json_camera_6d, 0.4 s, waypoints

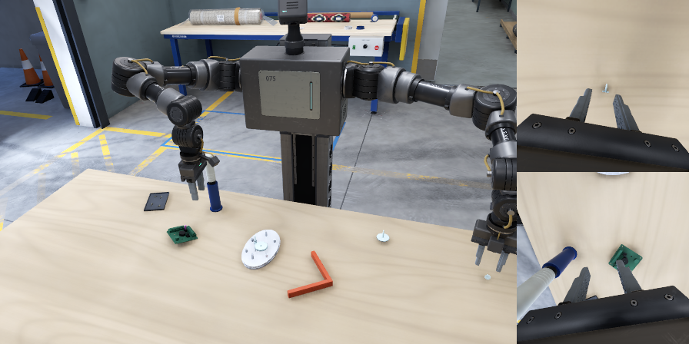R -199 65 1290, 7 85 52, -23 52 -82, 48. L 629 249 1062, 8 85 53, 84 23 -50, 40. Base. Camera 865, -7 -85 -52
{"right": {"position": [-0.199, 0.065, 1.290], "rotation": [0.971, 0.059, -0.233, -0.229, 0.521, -0.822], "gripper": 0.048}, "left": {"position": [0.629, 0.249, 1.062], "rotation": [0.544, -0.478, 0.690, 0.836, 0.235, -0.496], "gripper": 0.040}, "base": [0.000, 0.000, 0.000]}

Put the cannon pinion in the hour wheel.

{"right": {"position": [-0.200, 0.066, 1.290], "rotation": [0.971, 0.059, -0.233, -0.229, 0.522, -0.822], "gripper": 0.048}, "left": {"position": [0.635, 0.259, 1.065], "rotation": [0.515, -0.485, 0.707, 0.854, 0.213, -0.475], "gripper": 0.040}, "base": [0.000, 0.000, -0.001]}
